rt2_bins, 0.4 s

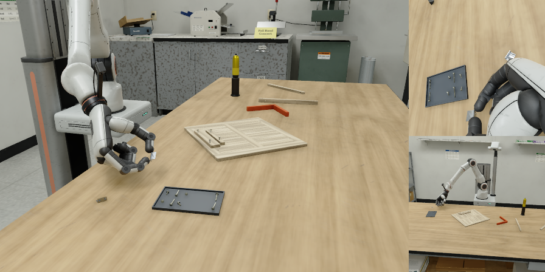R 493 -472 819, 84 28 -47, -4 -82 -57, 4, tips 25 47 154, 26 82 157, 9 63 94, -14 59 84, -30 57 76. Base. Camera 857 -1194 1167, -28 90 -34, 96 29 -1

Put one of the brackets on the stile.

0 133 124 136 168 111 89 255 128 128 128 128 128 128 128 128 128 128 128 128 128 128 128 128 128 128
